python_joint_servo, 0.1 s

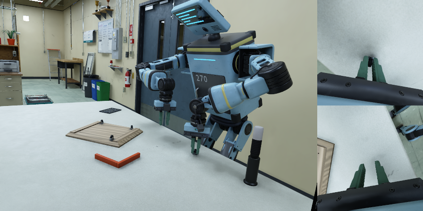R joints 96 15 -96 102 -107 84 -161, 397 -5 76, -1 0 -100, -94 34 1, 26. L joints 103 52 -115 114 70 -64 109, 402 260 19, 0 0 -100, 67 -75 0, 11. Torso joints 445. Base. Camera 1091 976 419, -54 -82 -20, -84 54 6
right.servo_j([1.679, 0.260, -1.677, 1.789, -1.862, 1.464, -2.806])
right.gripper.move(0.026)
left.servo_j([1.796, 0.911, -2.001, 1.985, 1.225, -1.110, 1.906])
left.gripper.move(0.011)
torso.move(0.445)
base.move(0.000, 0.000, 0.000)

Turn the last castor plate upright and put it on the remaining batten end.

left.servo_j([1.802, 0.914, -1.997, 1.991, 1.231, -1.117, 1.906])
left.gripper.move(0.000)
